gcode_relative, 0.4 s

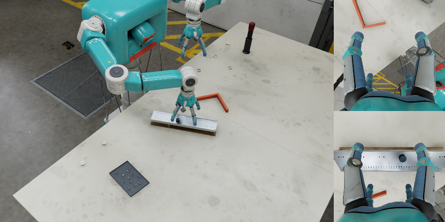R 545 -191 82, -1 0 -100, -94 33 1, 126, tips 0 -73 123, 72 0 123, 0 72 123, -72 0 123. L 419 12 280, 0 0 -100, 0 -100 0, 126, tips 0 73 123, 73 0 123, 0 -73 123, -73 0 123. Base. Camera 1112 -1037 1091, -45 56 -70, 78 63 0

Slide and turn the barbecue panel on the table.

T1 G91 G1 X0.2 Y2.3 Z-21.2
